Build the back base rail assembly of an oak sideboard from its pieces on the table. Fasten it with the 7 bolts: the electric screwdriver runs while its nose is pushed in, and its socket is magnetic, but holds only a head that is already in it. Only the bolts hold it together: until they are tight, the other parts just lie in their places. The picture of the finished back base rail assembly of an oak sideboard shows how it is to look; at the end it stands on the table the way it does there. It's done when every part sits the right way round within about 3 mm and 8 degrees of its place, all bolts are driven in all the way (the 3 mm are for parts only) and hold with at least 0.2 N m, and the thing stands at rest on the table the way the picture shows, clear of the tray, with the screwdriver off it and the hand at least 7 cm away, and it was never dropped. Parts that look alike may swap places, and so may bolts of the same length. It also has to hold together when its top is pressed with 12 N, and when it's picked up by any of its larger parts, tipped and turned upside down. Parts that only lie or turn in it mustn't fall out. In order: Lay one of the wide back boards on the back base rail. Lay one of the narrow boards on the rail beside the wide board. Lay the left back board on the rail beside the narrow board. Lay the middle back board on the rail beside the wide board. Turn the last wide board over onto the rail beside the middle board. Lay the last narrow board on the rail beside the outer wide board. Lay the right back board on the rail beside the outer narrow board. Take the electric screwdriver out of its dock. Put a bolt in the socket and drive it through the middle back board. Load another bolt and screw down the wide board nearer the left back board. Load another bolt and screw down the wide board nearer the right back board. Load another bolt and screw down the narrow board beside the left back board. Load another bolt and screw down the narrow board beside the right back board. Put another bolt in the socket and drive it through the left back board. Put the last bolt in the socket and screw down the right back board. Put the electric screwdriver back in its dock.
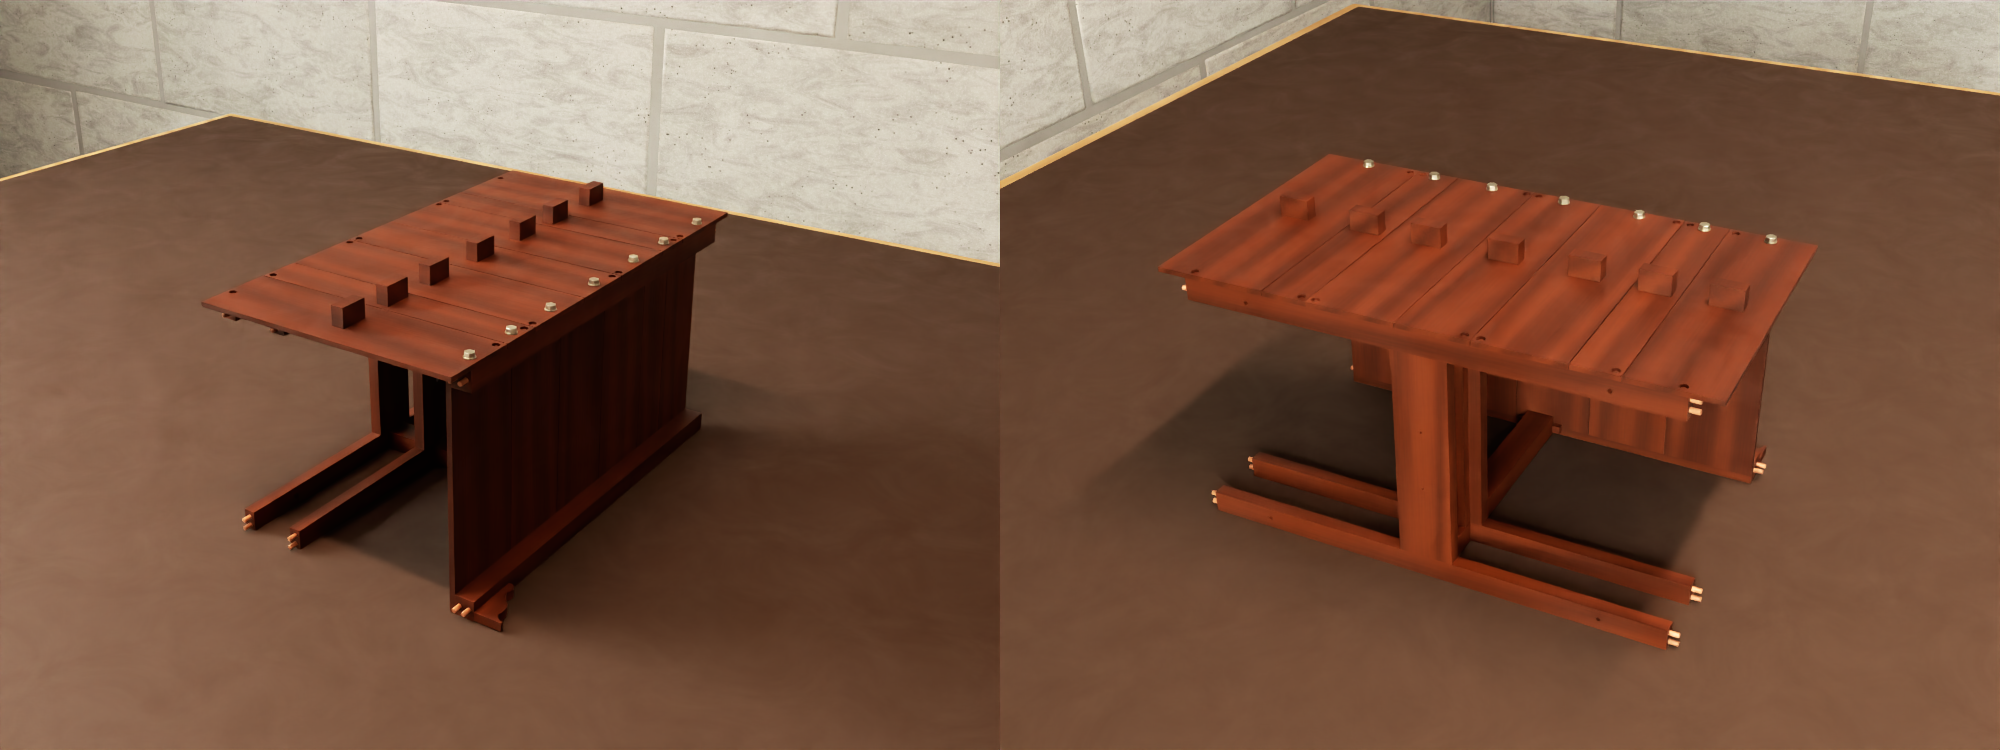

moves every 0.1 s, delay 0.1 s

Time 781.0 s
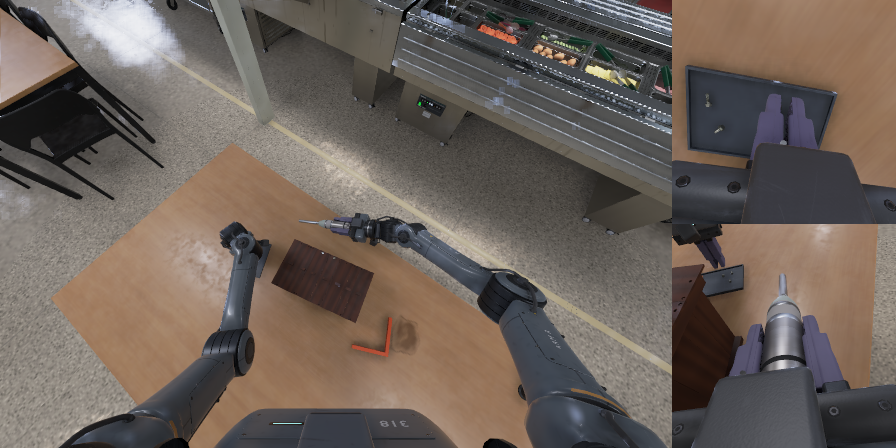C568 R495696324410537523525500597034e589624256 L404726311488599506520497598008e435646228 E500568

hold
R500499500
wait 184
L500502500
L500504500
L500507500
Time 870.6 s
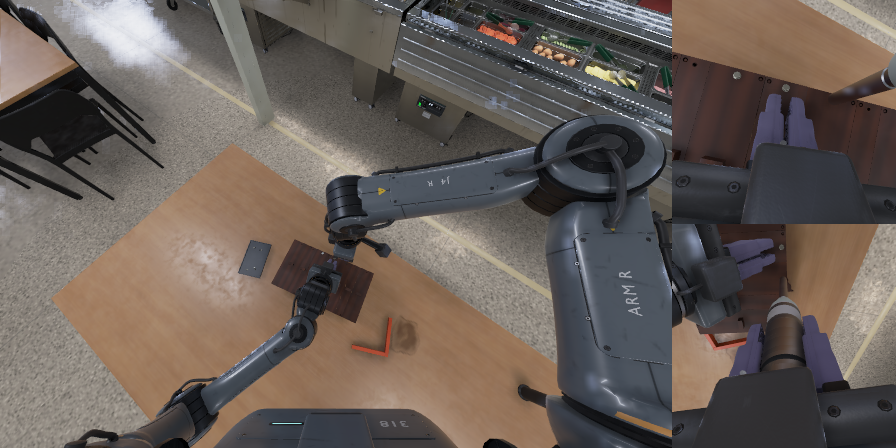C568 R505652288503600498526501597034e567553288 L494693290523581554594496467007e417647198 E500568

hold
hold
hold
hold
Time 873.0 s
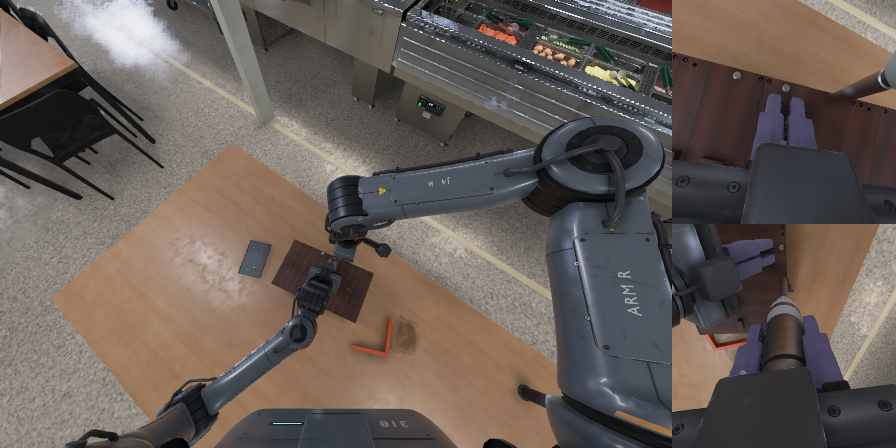C568 R505653288503600498526502597034e567554288 L494693290522581554594496467007e417647198 E500568

R500504499
hold
hold
hold
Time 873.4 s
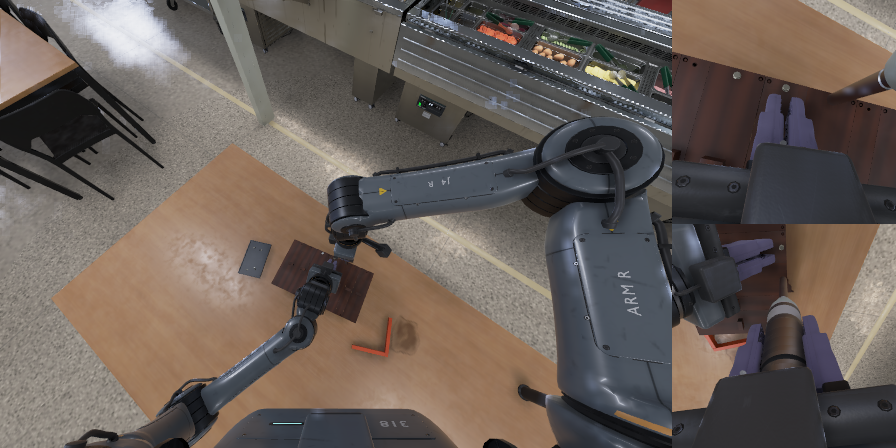C568 R505653288503600498526501597034e567554289 L494693290522581554594496467007e417647198 E500568

R500504499
hold
hold
hold
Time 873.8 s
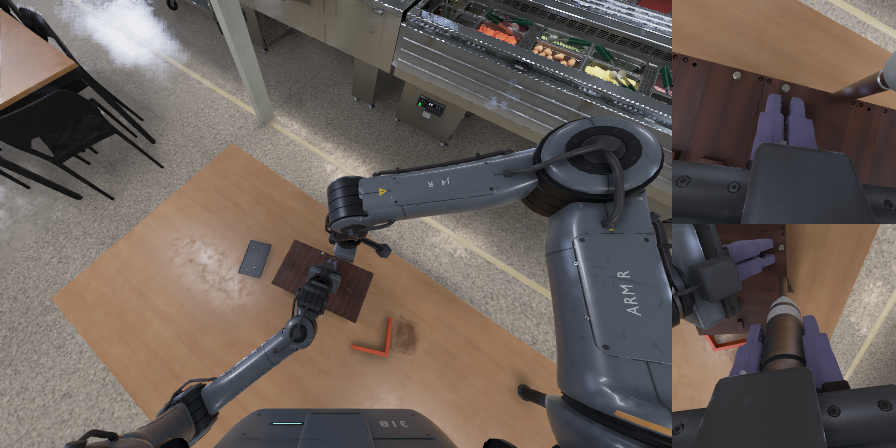C568 R505653288503600498526501597034e567554289 L494693290522581554594496467007e417647198 E500568

hold
hold
hold
hold
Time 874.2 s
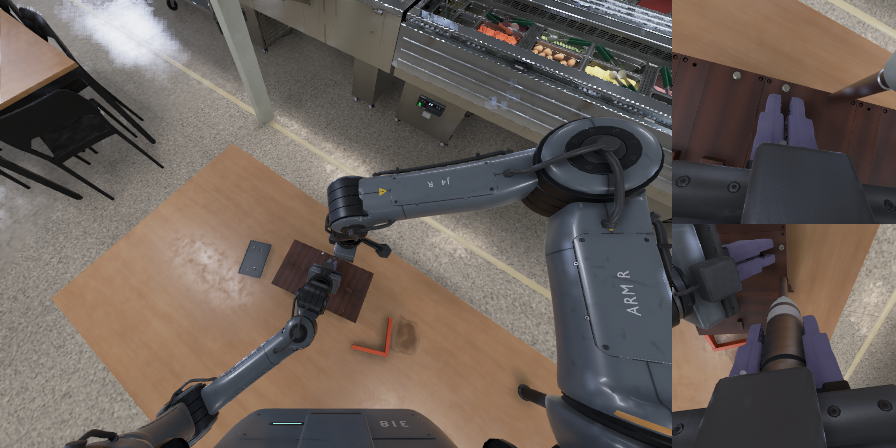C568 R505653288503600498526501597034e567554289 L494693290522581554594496467007e417647198 E500568

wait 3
R500503499
R500501499
R500500499
R500500499
R500499499
hold
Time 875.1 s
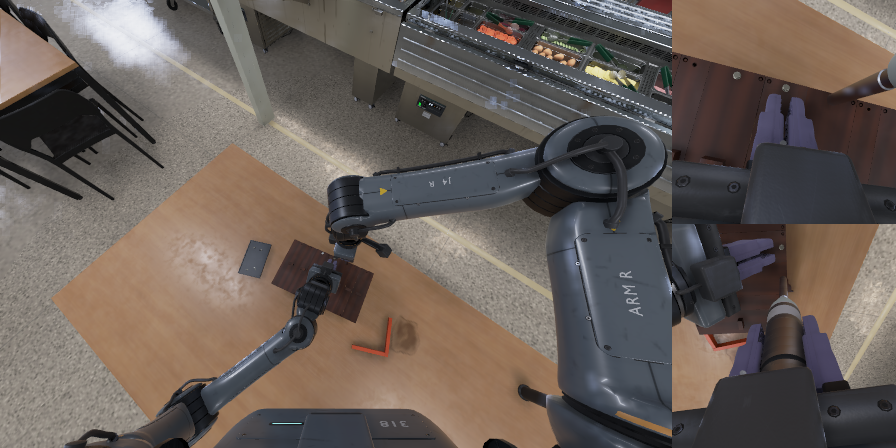C568 R505652288503600498526501597034e568553288 L494693290522581554594496467007e417647198 E500568

hold
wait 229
R500499499
R500496499
R500491500e500491499
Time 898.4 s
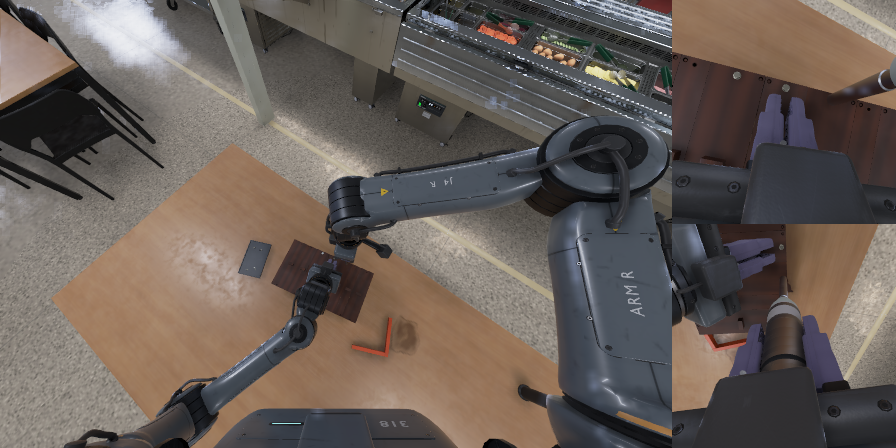C568 R505652288502600499526501597034e568553288 L494693290523581554594496467008e418647198 E500568

R500484500
R500482501
R499485501
R499489500 L499502500
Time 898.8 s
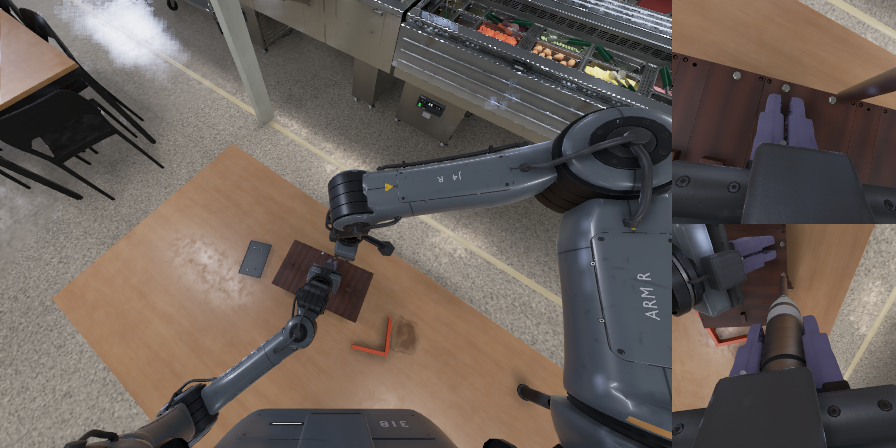C568 R505647288502600498526501597034e569550288 L494693290523581554594496467008e418647197 E500568

L499498500
R499498501 L497493501
R498498502499499501500 L492484502500499499500
R497495504498497503500 L485478504501498497500
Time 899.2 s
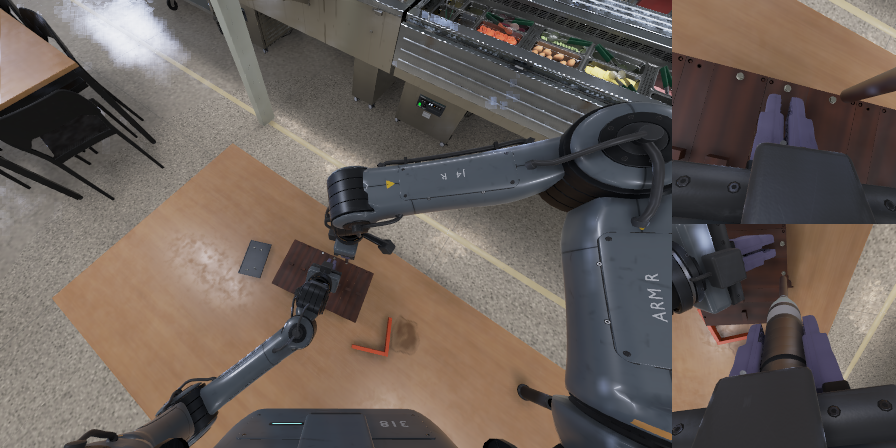C569 R505645288502600498526502597034e569548288 L493691290522581554594496467008e417647198 E500568

R495492507497494506500 L476476505501497494500
R492489509496492509500 L469476508501496492500
R490487512494490511500 L464478513500494492500e501499471
R489487514494489512500 L462483516498491492500
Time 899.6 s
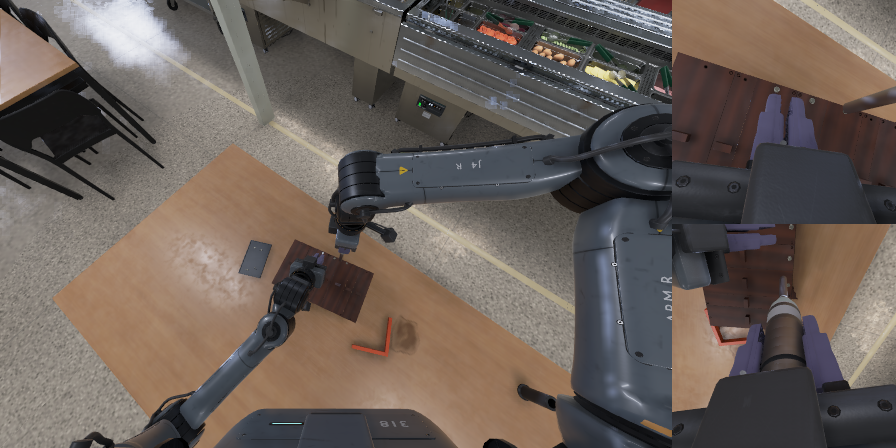C568 R502641292490599490513511599034e575549286 L479679294527578556595486474008e413645188 E500568

R490487515494489513500 L463491516496489494500
R490488514494489512500e508500498 L465498516495487495500
R490490513495489512500 L469502516494485497500
R490492512495489513500 L473503515494485498500
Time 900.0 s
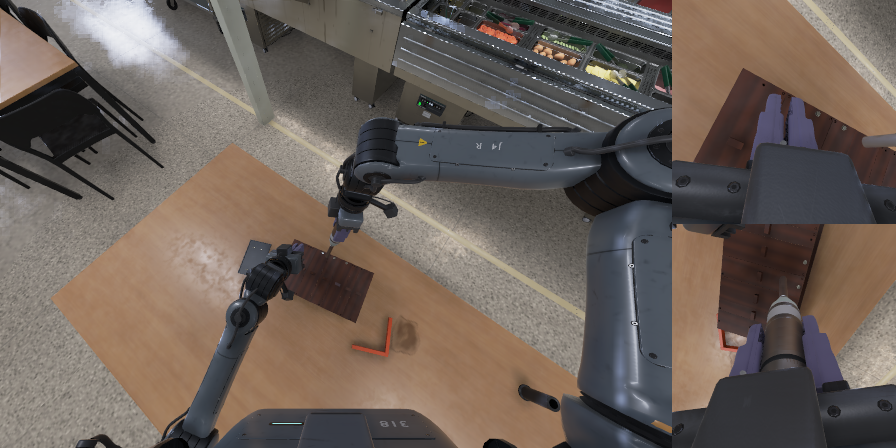C568 R499635298476595479495520598034e578548286 L466676301524580556597477491008e421645183 E500568

R491495512494489513500 L475503516494485499500
R491498512494489512500 L476505516494484500500
R490500512495489512500 L475506515494483500500
R490503511495489512500 L475507512494483500500
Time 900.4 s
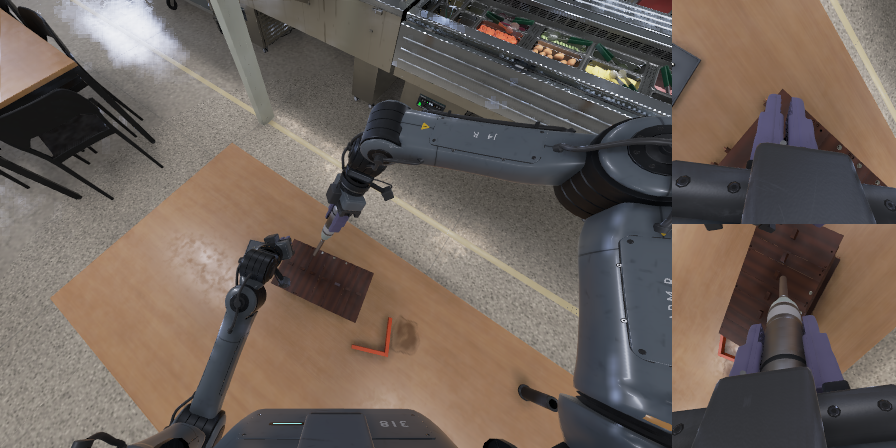C568 R495634304464587466474526593034e578551286 L455678307512584552596476517008e423647190 E500568

R493505512494490512500 L476508509494483501500
R494508513494491513500 L475510508495483501500
R494511515495491513500 L473512507496483500500
R495515516495492513500 L472514505496483499500
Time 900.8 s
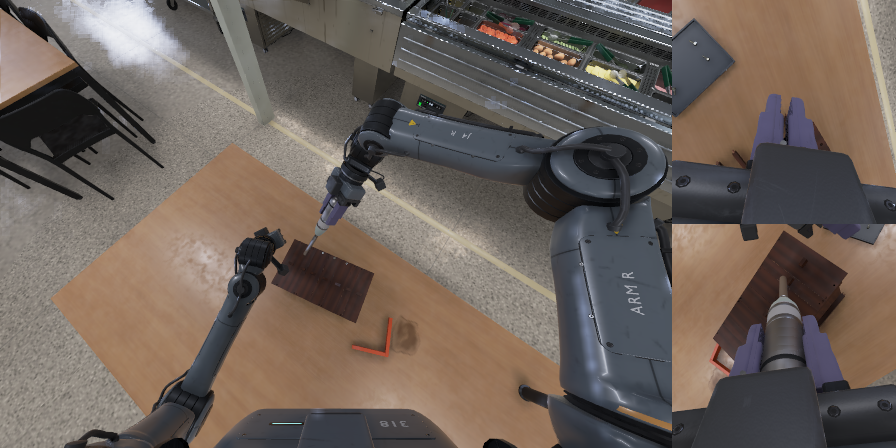C568 R492637310454575452455527585034e572557288 L443682311499588547588479543008e415647200 E500568

R496519519494495515500 L470515504496483499500
R497521522494498515500 L470516503497483499500
R498523524495502515500 L472516502498483499500
R498523526496506515500 L473516501498483499500
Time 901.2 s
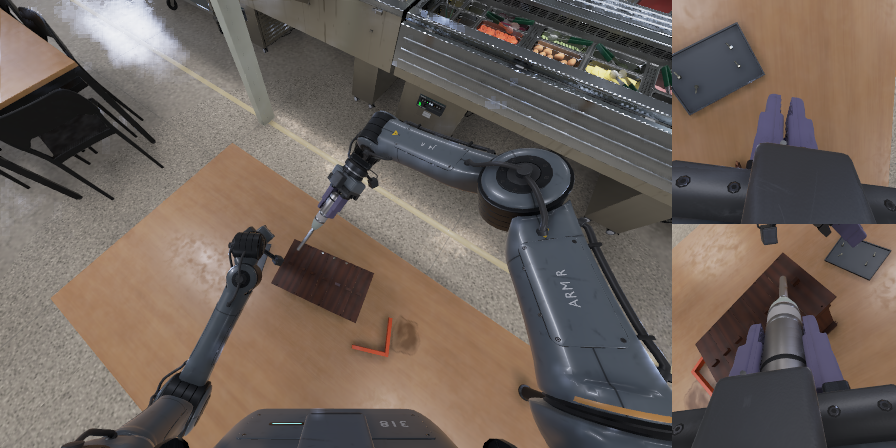C568 R491648320441557443444522580034e558571289 L429690313488591540571480567008e413646205 E500568

R501523526497510514500 L474515499498483498500
R502520525498512512500 L475515499497483498500
R502518522499514510500 L477516499497483498500
R501517519500515509500 L478517501497483498500
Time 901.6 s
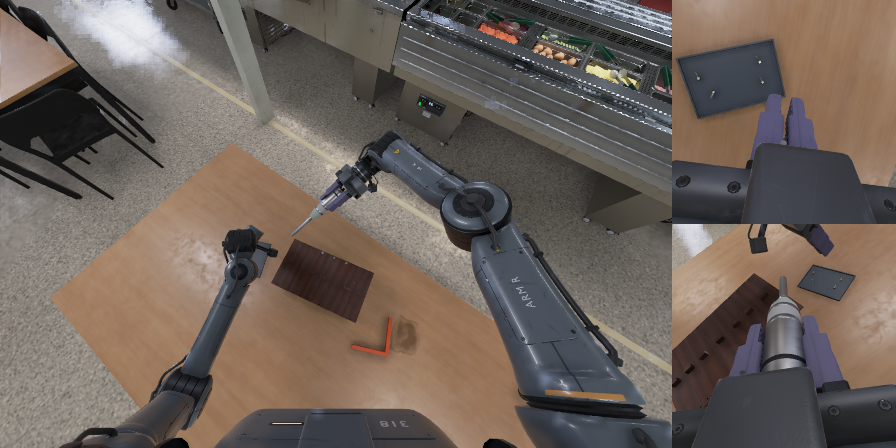C569 R491658330423542453454515588034e555588286 L417697313481593532550481584008e414646208 E500568

R502517516500516508500 L482520502496483498500
R502518512500517507500 L486523503496483498500
R502520507501517505500 L487525503496483499500
R502523502502518504500 L487527502495483500500
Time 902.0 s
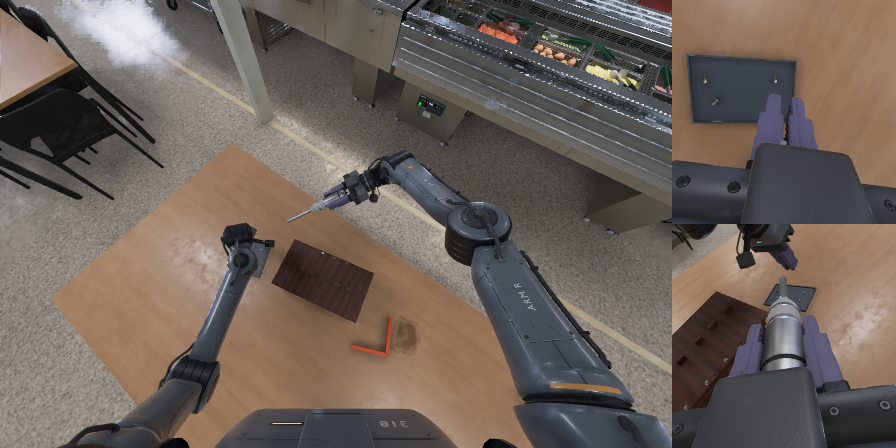C568 R491667334410534473476510596034e564598282 L410707314477595521526486595008e417647215 E500568

R504527499502518503500 L488529502495483500500
R506531497503518502500 L490529502495484500500
R506534493504518500500 L492526502495485500500
R506535488503518499500 L494522503496487500500
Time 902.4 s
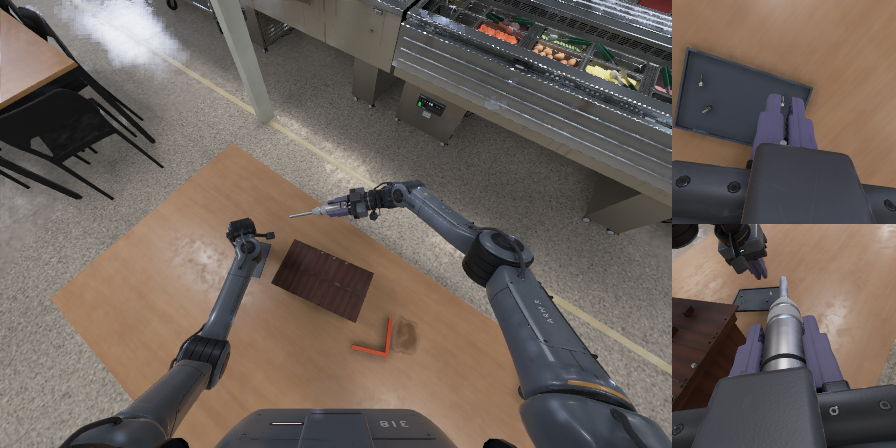C568 R493681332406533500502505600033e579613271 L405719315474596507502493600008e422645226 E500568

R506532485503516499500 L497516503497491500500
R505527485503514498500 L499510502498495500500
R503518489502510498500e513514477 L499504502
R502509493501506499500
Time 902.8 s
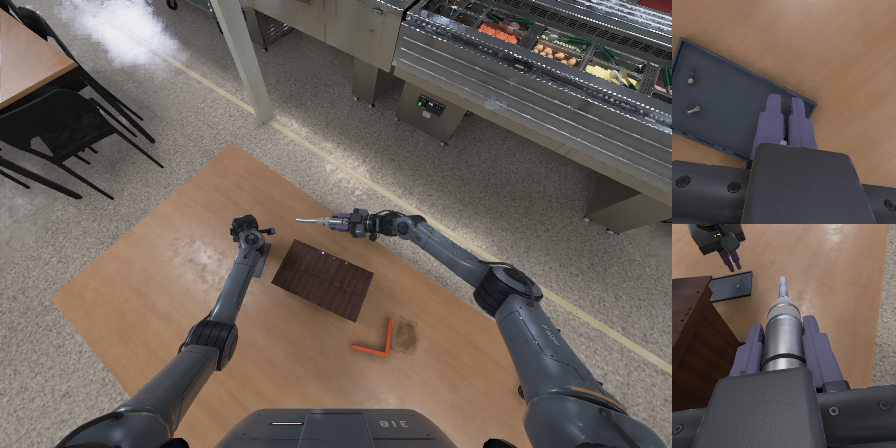C569 R494694325409535521522501597034e588623258 L404724315473596501492497600008e425643233 E500568

R501502498501503500500 L500500501
hold
R500499500
hold
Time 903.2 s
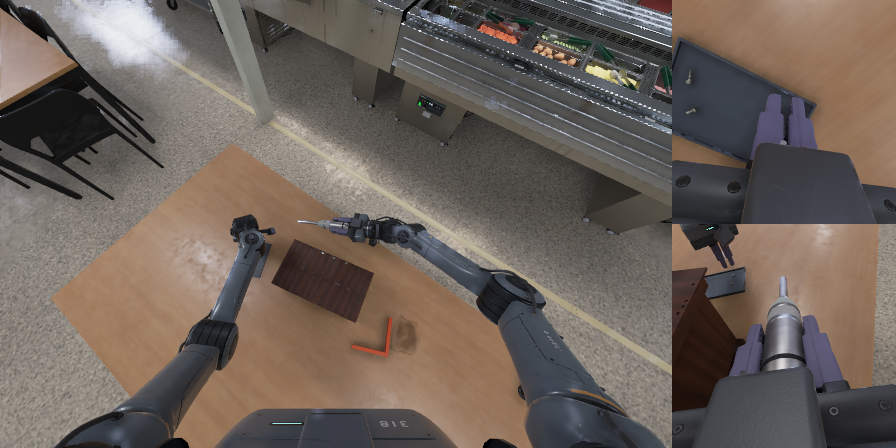C569 R495695324409536523525500597034e589625256 L404725316473596501493496600008e425644233 E500568

R500499500500500501500
L500500500500499500500
hold
hold
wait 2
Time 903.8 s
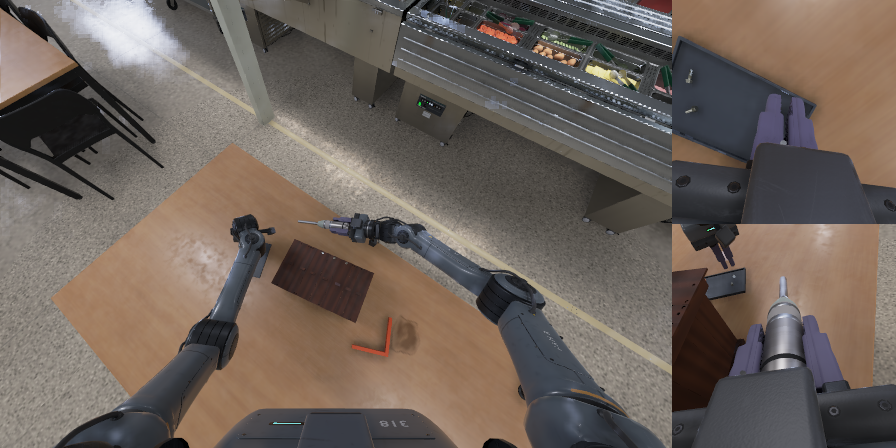C568 R495695324409535523525500597034e589625256 L404725316473596501492496600008e425644233 E500568

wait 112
L500501500
L500504500
L500508500
L500511500
L500512500
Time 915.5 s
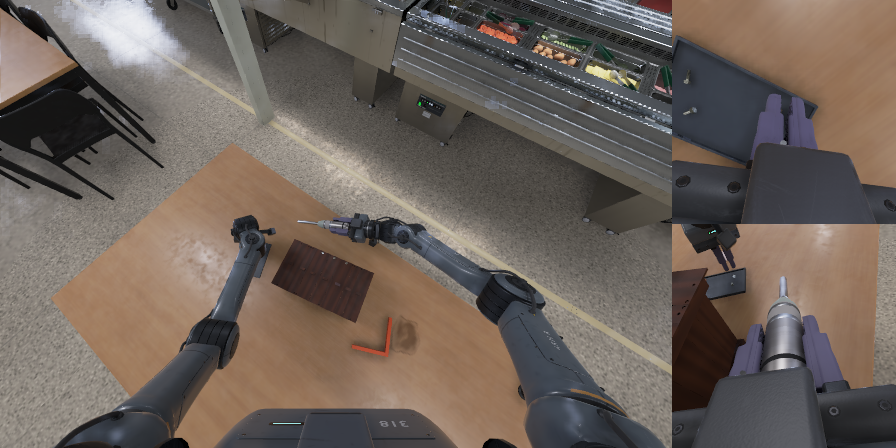C568 R495695324409535523525500597034e589625256 L404727316473596501492497600008e426643233 E500568

L501511500
L501508500
L501505500
hold
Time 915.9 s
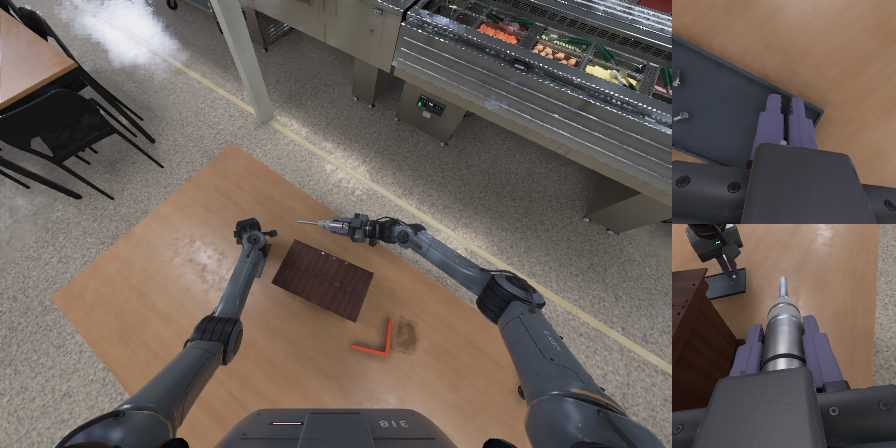C568 R495695324409535523525500597034e589625256 L404732315473596501492496600008e428643235 E500568

hold
L500501500500500500492
hold
hold
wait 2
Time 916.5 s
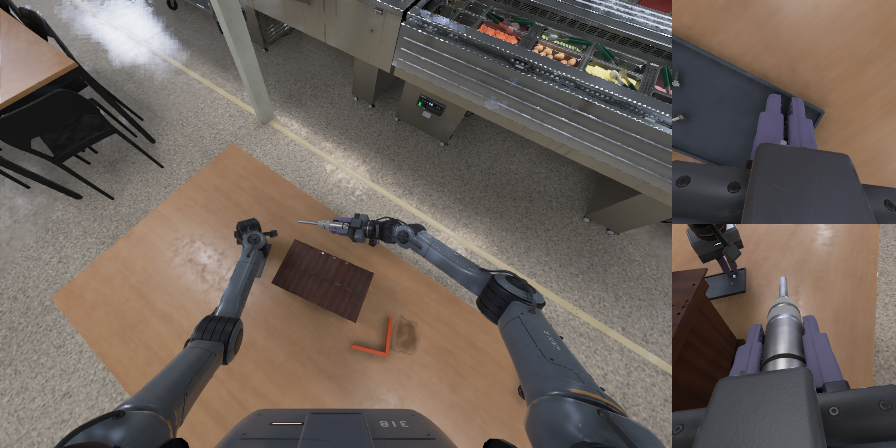C568 R495695324409535523525500597034e589625256 L404732315473596501492496600002e428643235 E500568

hold
R500499500
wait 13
L500499500
L500495499
L502488501
L505481503500501499500
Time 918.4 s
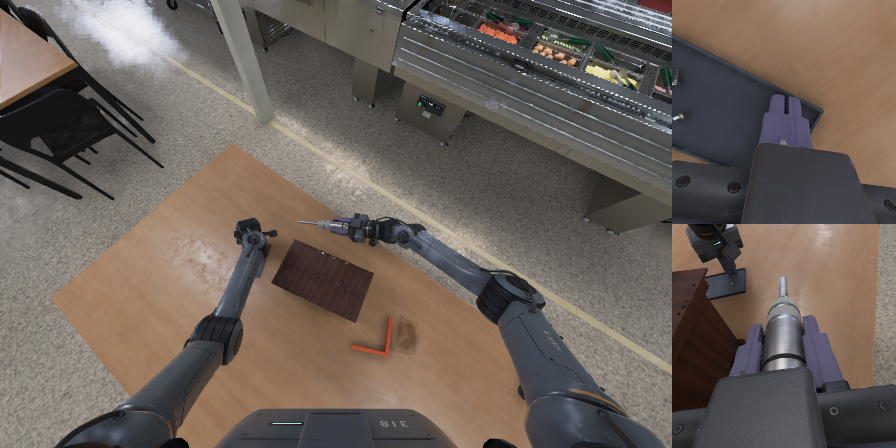C568 R495695324409535523525500597034e589625256 L404730315473596501492497600002e427643234 E500568

L512478508499503498500
L519479513499504498500
L528482519500506497500
L536487523500508496500
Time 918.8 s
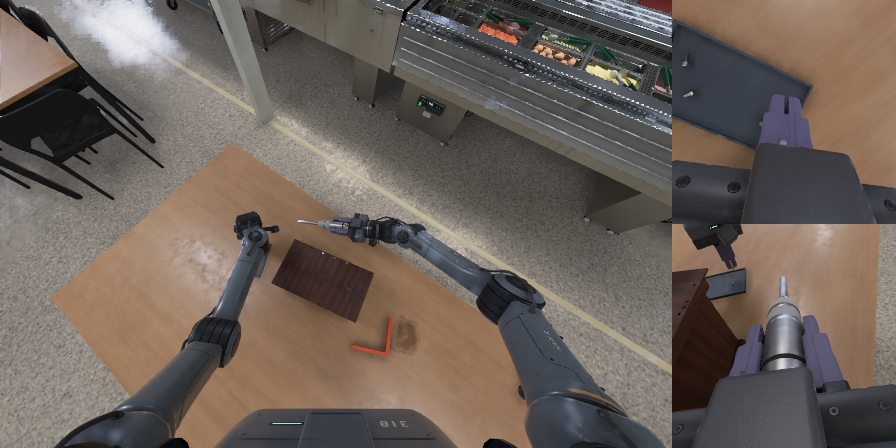C569 R494695324409535523525500597034e589625256 L409722319475597502496497600002e427643235 E500568

L539492525500509496500
L540494527500510496500
L539494527500510496500
L538494526500510496500
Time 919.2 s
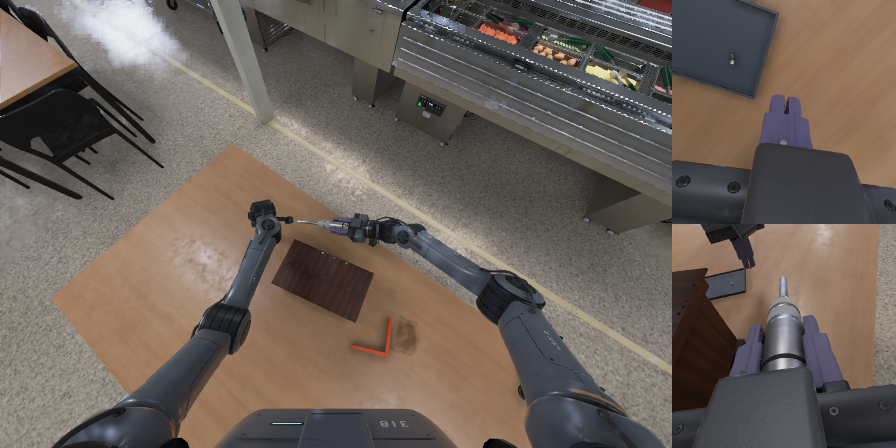C568 R494695324409535523525500597034e589625256 L428717331482598505511497599002e436639245 E500568

L536494522500509497500
L535493517500507498500
L531494511500505498500
L524495504500503499500
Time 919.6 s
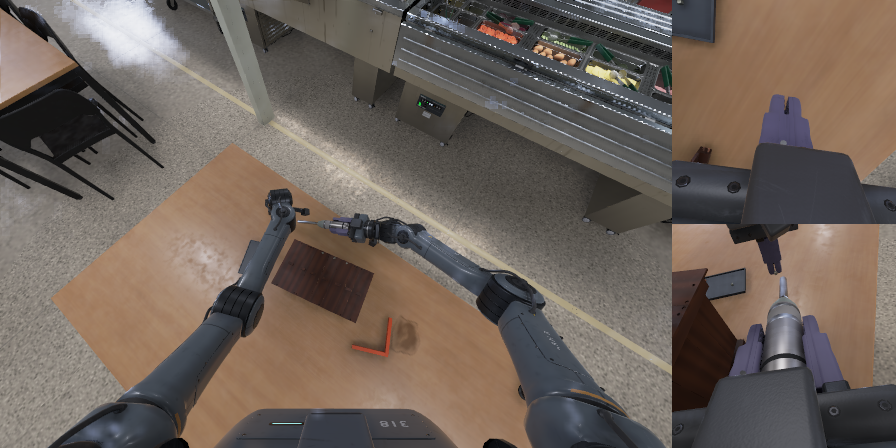C568 R494695324409535523525500597034e589625256 L442715339486599506522497598002e441635251 E500568

L516496500
L508497499e499501498
hold
hold
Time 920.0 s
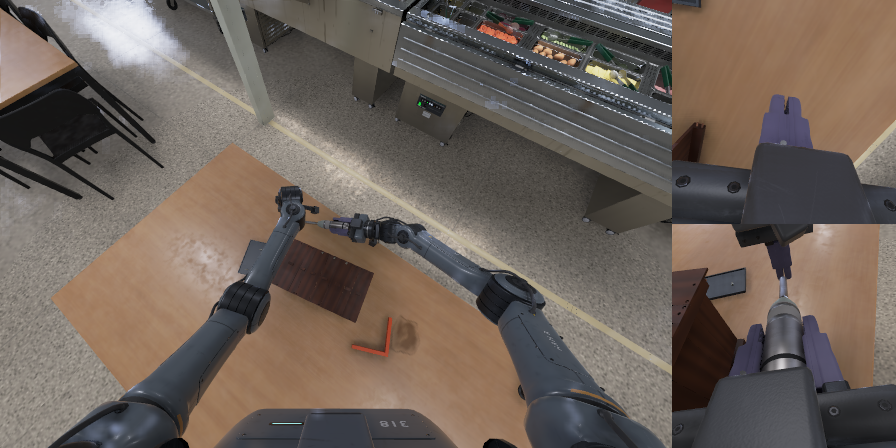C569 R495695324409535523525500597034e589625256 L450713340487599507524497597002e444634252 E500568

hold
hold
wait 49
R499500501
R497501501
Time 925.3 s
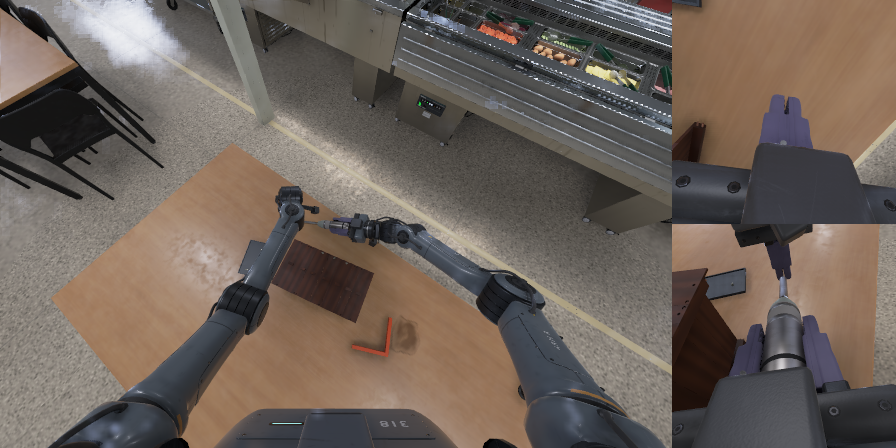C568 R494695324409535523525500597034e589625256 L450713340488599507524497597002e444634252 E500568

R495503502
R494504503
R494503503
R495502502 L500499500
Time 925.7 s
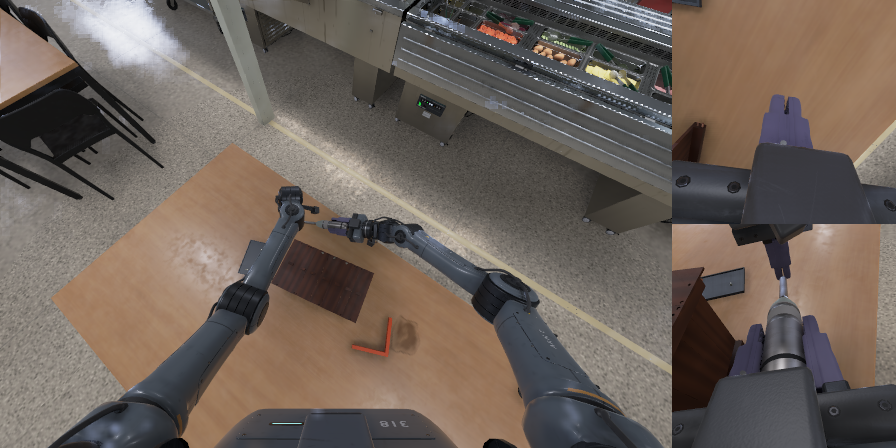C568 R492697325409535523525500597034e585625257 L450713340487599507524497597002e444634252 E500568

R497501501
R497500501
hold
hold
